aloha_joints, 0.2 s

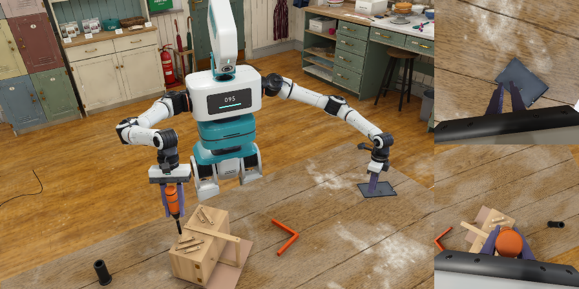R joints 95 43 -76 73 -102 97 -134, 611 -333 1061, 25 -6 -97, -31 -95 -2, 37. L joints 46 60 -45 61 -110 85 -149, 474 553 799, 0 -1 -100, -60 80 0, 18. Torso joints 369. Base. Camera 1455 -338 1854, -82 16 -55, 25 97 -8
[0.811, 1.053, -0.784, 1.069, -1.916, 1.491, -2.605, 0.14, 1.656, 0.757, -1.319, 1.270, -1.786, 1.694, -2.345, 0.29, 0.369, 0.000, 0.000, 0.000]

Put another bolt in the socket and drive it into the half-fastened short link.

[0.800, 1.053, -0.786, 1.075, -1.916, 1.477, -2.597, 0.14, 1.642, 0.774, -1.330, 1.296, -1.808, 1.677, -2.341, 0.00, 0.369, 0.000, 0.000, 0.000]
